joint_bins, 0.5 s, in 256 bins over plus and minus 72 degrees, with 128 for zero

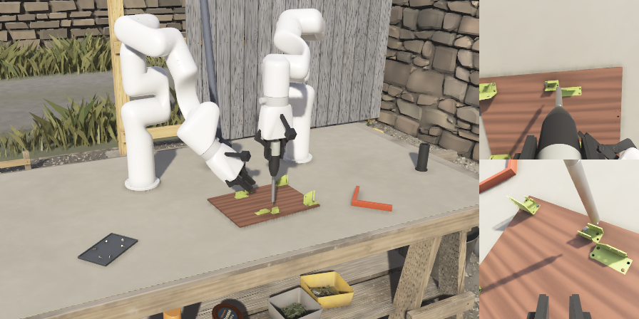R joints 11 -3 25 153 118 25 -108, 383 -64 89, 30 66 -69, 59 -69 -41, 16. L joints 54 14 -16 101 4 65 37, 478 -17 223, 1 -1 -100, 0 -100 1, 34. Camera 1772 -748 765, -84 40 -36, 43 91 1

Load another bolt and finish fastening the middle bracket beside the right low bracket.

129 136 132 125 160 122 53 46 128 128 128 131 128 125 128 57
